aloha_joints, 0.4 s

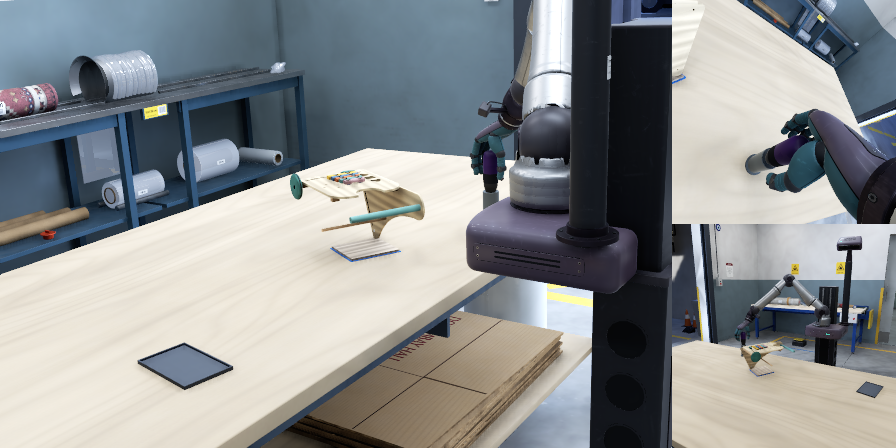R joints 68 47 12 83 37 25 -69, 432 -482 139, 1 2 -100, 92 -39 0, 66, tips 15 6 124, 21 87 126, 4 88 126, -13 88 121, -28 89 109. Torso joints 676. Base. Camera -508 1315 622, 59 -75 -28, -80 -60 -6
[1.192, 0.826, 0.205, 1.451, 0.644, 0.445, -1.210, 0.69, 0.015, 0.006, 0.124, 0.021, 0.087, 0.126, 0.004, 0.088, 0.126, -0.013, 0.088, 0.121, -0.028, 0.089, 0.109, 0.676, 0.000, 0.000, 0.000]

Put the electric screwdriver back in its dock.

[1.140, 0.685, 0.124, 1.411, 0.582, 0.607, -1.066, 0.69, 0.015, 0.006, 0.124, 0.021, 0.088, 0.126, 0.004, 0.088, 0.126, -0.013, 0.087, 0.122, -0.028, 0.089, 0.109, 0.676, 0.000, 0.000, 0.000]
